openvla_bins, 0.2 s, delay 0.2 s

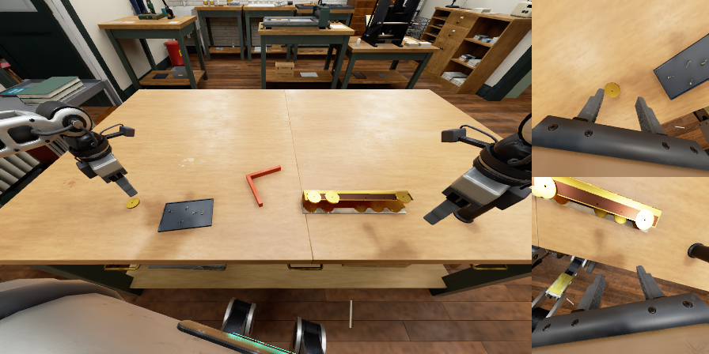R 368 71 371, 0 66 75, 87 -37 32, 56. L -397 25 506, 0 67 74, 75 49 -45, 56. Base. Head 14 48. Camera 476, 0 -67 -74

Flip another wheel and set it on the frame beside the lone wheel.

128 128 128 128 128 128 129 126 137 138 128 128 128 129 128 128 128 128 128
